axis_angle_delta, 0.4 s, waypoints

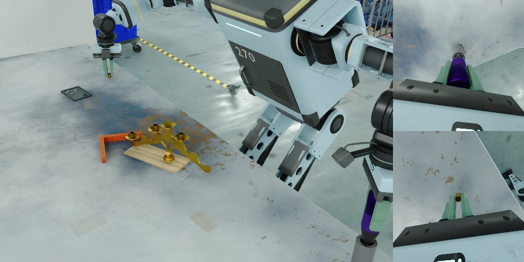R 387 -602 790, 0 0 -100, -87 49 0, 13. L 393 677 930, 0 -1 -100, -64 -77 0, 36. Base. Camera 1000 1012 1442, -48 -73 -48, -84 54 1

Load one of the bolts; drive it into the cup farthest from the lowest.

right position: 0.8 4.8 2.5; rotation: -0.01 -0.03 1.00 3.7; gripper: 0.8
left position: -0.3 -0.1 7.4; rotation: -0.06 -0.63 -0.77 0.1; gripper: 0.0
base: 0.0 0.0 0.0
